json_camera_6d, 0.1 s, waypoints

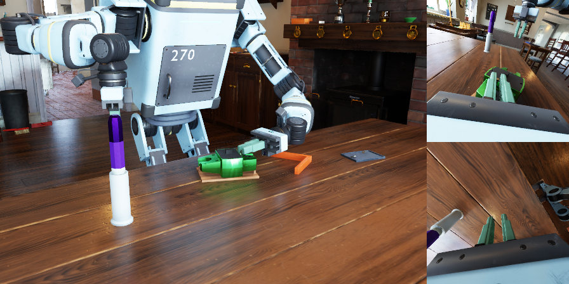R -242 -22 993, 1 96 28, -16 -27 95, 17. L 88 20 1134, -81 27 -53, -58 -23 78, 8. Base. Camera 405, 0 -96 -28
{"right": {"position": [-0.242, -0.022, 0.993], "rotation": [-0.987, 0.049, -0.151, -0.158, -0.271, 0.949], "gripper": 0.017}, "left": {"position": [0.088, 0.020, 1.134], "rotation": [-0.088, -0.936, -0.340, -0.583, -0.228, 0.780], "gripper": 0.008}, "base": [0.000, 0.000, 0.000]}

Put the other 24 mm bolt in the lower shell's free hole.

{"right": {"position": [-0.242, -0.021, 0.992], "rotation": [-0.987, 0.049, -0.151, -0.159, -0.271, 0.949], "gripper": 0.017}, "left": {"position": [0.088, 0.024, 1.135], "rotation": [-0.093, -0.934, -0.346, -0.580, -0.232, 0.781], "gripper": 0.000}, "base": [0.000, 0.000, 0.000]}
